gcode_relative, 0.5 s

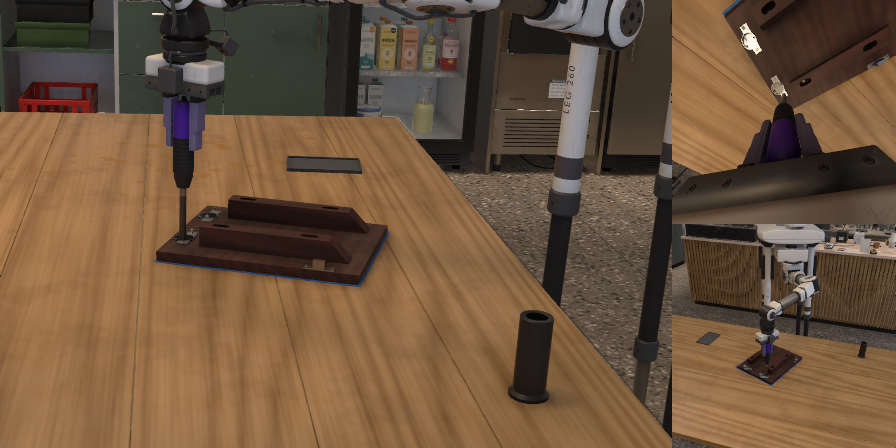R 841 -222 179, 1 0 -100, -49 87 -1, 32. Base. Camera 1516 1267 591, -51 -80 -31, -85 52 5

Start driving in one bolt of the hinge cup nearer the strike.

G91 G1 X0.7 Y1.1 Z-5.4 A0.0 B0.0 C0.0 S0.0
